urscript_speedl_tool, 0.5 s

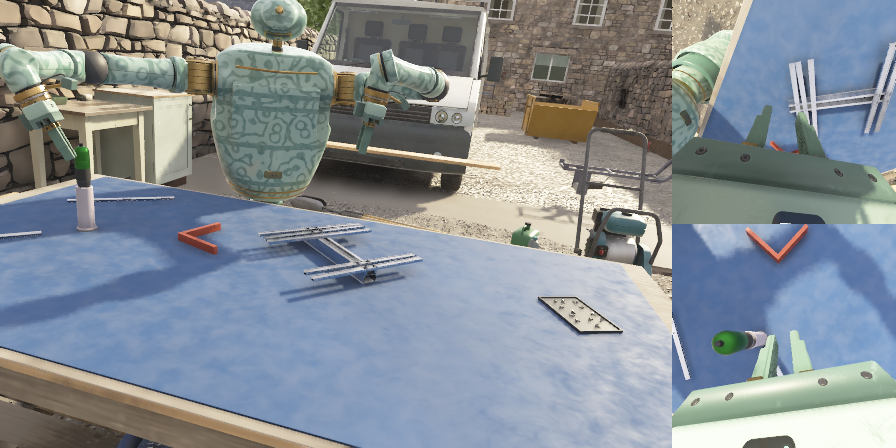R -586 251 1115, 45 89 7, 33 -9 -94, 19. L 87 207 1310, -17 98 3, 11 5 -99, 34. Base. Camera 457, 3 31 95, 100 -9 0

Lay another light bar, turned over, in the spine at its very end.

speedl(in_tool([-0.249, -0.046, 0.060, 0.10, -0.98, -0.27]), a=5) # right
rq_move(175) # right
speedl(in_tool([0.000, 0.000, 0.000, 0.00, 0.00, 0.00]), a=5) # left
rq_move(177) # left
set_base([0.000, 0.000, 0.000])
